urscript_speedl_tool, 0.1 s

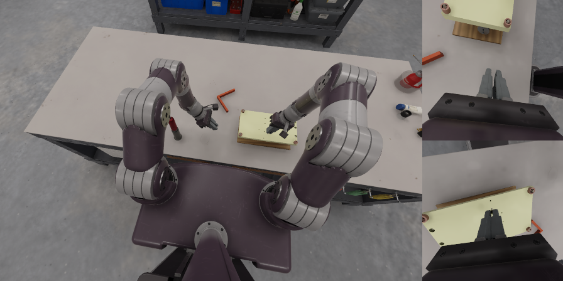R 294 774 389, -25 97 3, -96 -25 15, 5. L 19 817 435, 55 83 -10, -16 -1 -99, 9. Base. Camera 930, 0 92 40, 100 0 0

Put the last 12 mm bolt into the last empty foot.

speedl(in_tool([0.003, -0.213, -0.040, 0.30, 0.01, 0.00]), a=5) # right
rq_move(255) # right
speedl(in_tool([0.000, 0.000, 0.000, 0.00, 0.00, 0.00]), a=5) # left
rq_move(229) # left
set_base([0.000, 0.000, 0.00])
